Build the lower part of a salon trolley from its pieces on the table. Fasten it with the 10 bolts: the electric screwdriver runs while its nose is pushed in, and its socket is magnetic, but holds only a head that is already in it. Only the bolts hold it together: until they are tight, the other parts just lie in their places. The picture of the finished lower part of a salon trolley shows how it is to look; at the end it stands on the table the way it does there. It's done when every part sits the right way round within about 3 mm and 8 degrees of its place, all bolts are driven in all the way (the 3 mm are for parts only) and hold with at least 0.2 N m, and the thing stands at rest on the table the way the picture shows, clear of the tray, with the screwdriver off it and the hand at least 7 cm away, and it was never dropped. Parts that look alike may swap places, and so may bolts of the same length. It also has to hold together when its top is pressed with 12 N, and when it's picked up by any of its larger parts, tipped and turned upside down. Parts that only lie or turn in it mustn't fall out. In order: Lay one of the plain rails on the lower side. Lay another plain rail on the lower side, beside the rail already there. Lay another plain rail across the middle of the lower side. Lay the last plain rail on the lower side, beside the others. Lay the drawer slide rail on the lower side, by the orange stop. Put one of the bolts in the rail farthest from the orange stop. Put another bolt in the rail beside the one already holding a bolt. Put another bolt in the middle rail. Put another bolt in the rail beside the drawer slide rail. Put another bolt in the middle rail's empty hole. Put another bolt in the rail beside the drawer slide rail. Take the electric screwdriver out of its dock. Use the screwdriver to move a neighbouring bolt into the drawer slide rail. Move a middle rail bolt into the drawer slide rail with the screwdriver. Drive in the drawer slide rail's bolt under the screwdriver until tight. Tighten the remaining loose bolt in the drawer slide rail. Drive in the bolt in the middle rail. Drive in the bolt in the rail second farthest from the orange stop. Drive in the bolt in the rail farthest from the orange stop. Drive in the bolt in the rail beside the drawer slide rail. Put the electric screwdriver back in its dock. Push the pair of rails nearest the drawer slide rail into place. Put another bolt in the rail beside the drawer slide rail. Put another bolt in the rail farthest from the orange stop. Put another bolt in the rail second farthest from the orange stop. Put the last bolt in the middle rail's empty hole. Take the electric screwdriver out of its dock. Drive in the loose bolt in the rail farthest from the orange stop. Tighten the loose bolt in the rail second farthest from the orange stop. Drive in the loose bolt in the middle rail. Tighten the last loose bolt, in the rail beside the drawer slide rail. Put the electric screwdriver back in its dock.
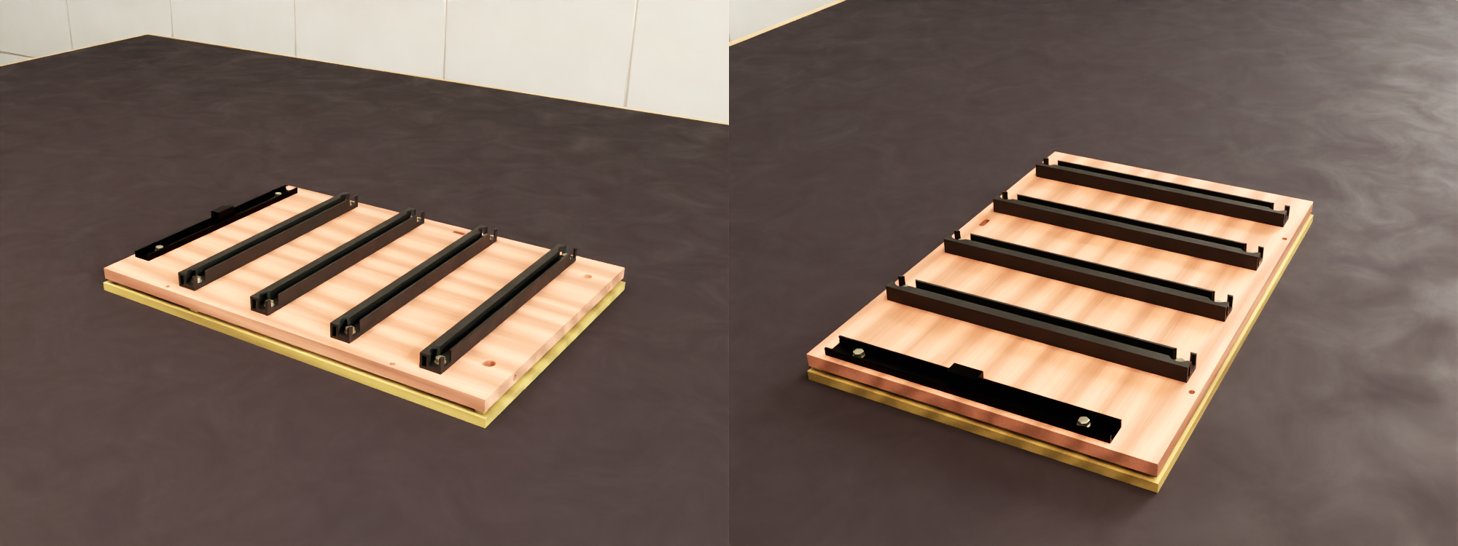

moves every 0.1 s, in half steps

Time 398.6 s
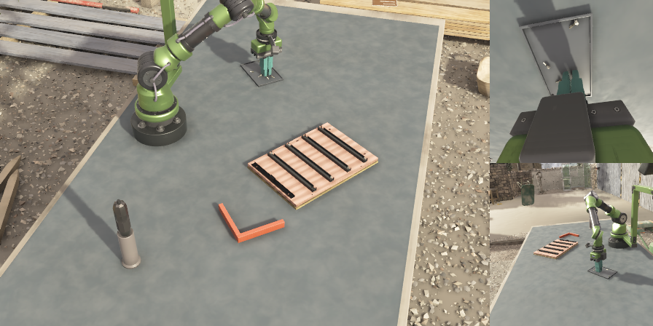C541 R512800708499600499589501546011e490702646

hold
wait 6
R500498500
R500492500e501500496
R499486504
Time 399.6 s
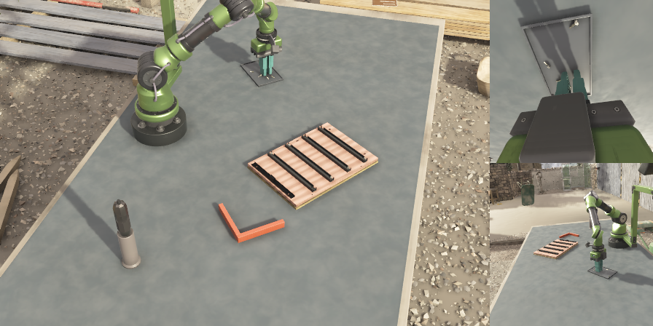C541 R512799708499600499589501546011e490702646

R495484512
R489482524
R485484532
R485488534
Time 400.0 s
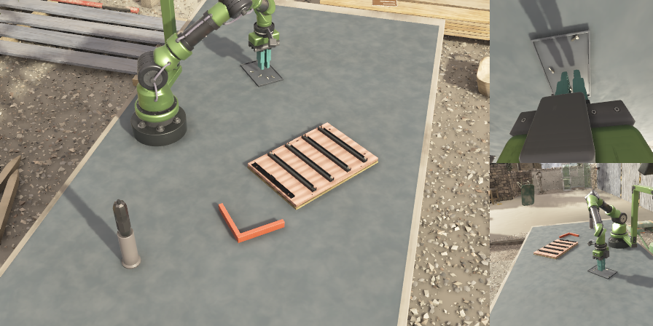C541 R510796712499600499589501546011e489701648

R488492529
R491494518
R494498508
hold
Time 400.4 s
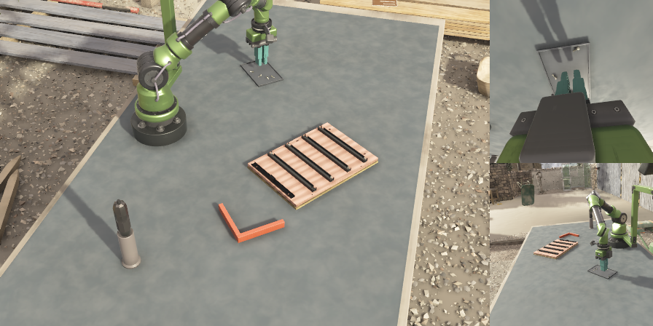C541 R508795717499600499589501546011e488701651

hold
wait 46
R500496500
R500486500
R499476498500496500500
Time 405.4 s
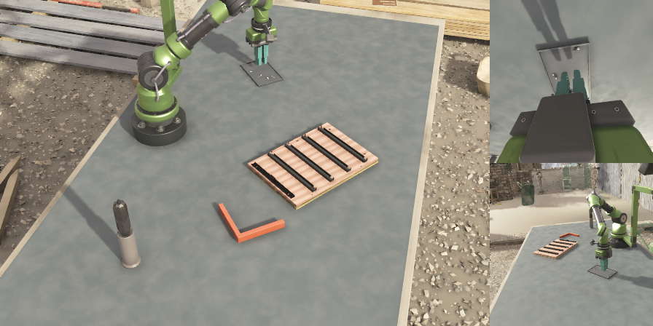C541 R508794717499600499589501546011e488701651

R499470496500488500500
R497472490500474500500
R495480485500454500500
R494490481500438500500
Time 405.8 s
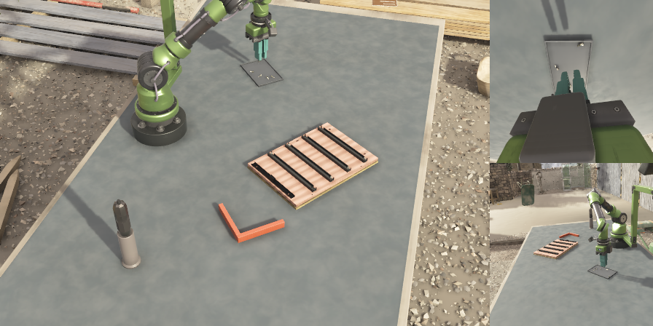C541 R507788715500600500578501563011e486698648

R493498477500430500500e506500473
R491500478500426500500
R492502475500424500500
R493502477500424500500
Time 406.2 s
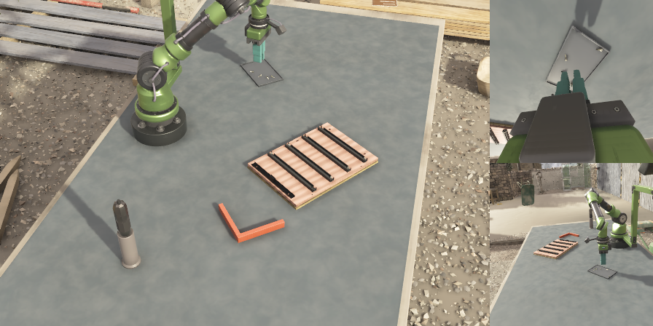C541 R506788710500600500535500594011e487697642

R493502477500424500500
R493502477500424500500
R493504477500424500500e506506473
R493504477500426500500
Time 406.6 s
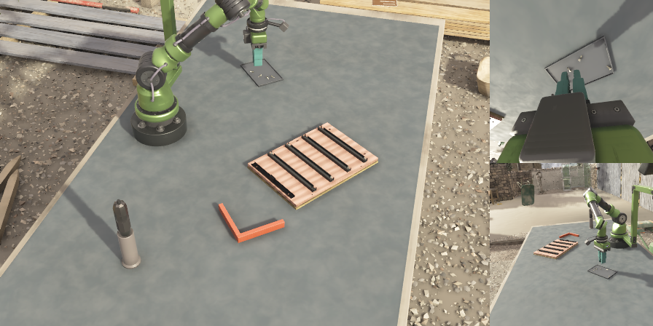C541 R504788705500600500480500598011e488697637

R494508479500432500500
R495512483500442500500
R496520489500458500500
R498526492500476500500
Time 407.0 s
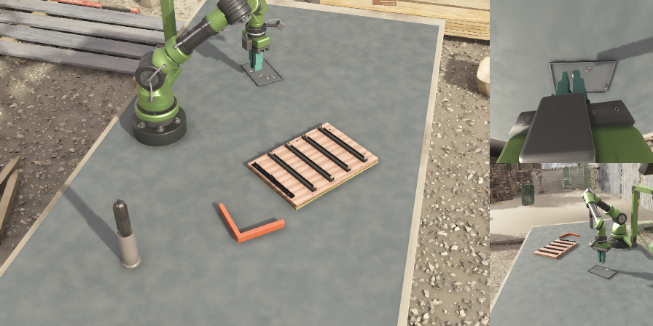C541 R503791701500600500441500581011e489699634

R499526496500490500500
R500518500
R500508500
hold
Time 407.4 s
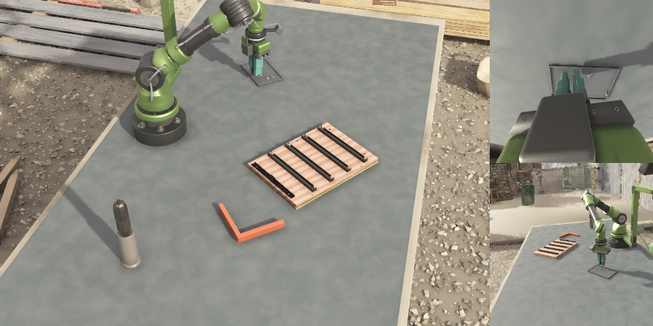C541 R503795701499600500438500578011e490700634

hold
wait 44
R501500502
R506502505
R511504509
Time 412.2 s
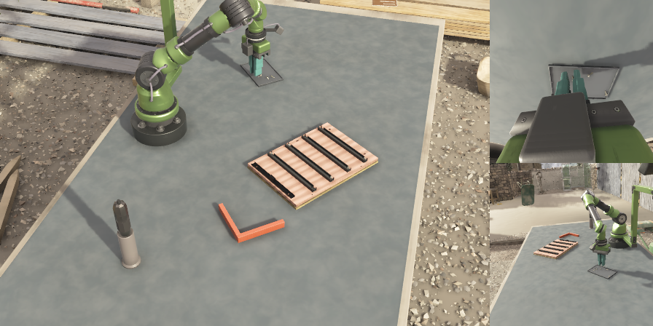C541 R503795701500600500438500578011e490701634

R520506517500498500500
R525510521
R525512521500498500500
R523514520
